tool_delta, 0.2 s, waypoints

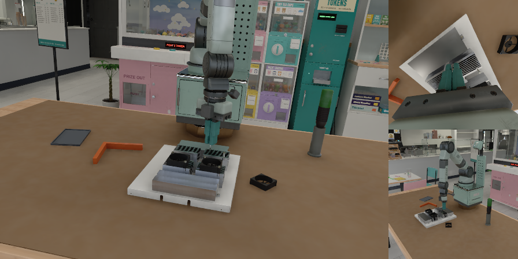R 74 338 885, 0 100 0, 81 0 -58, 6. Camera 428, 2 33 94, 100 -7 0

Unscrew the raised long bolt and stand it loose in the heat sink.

R499499500500500449494
